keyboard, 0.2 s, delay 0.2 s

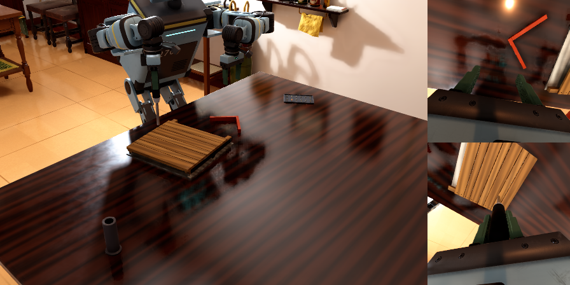R -217 616 1497, 0 100 0, 13 0 -99, 30. L 79 743 1860, 0 100 0, -69 0 -73, 74. Base. Camera 920, 0 50 87, 100 0 0

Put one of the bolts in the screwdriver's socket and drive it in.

R> d9 w10 e2 x30 L> d10 f3 w5 q4 x5
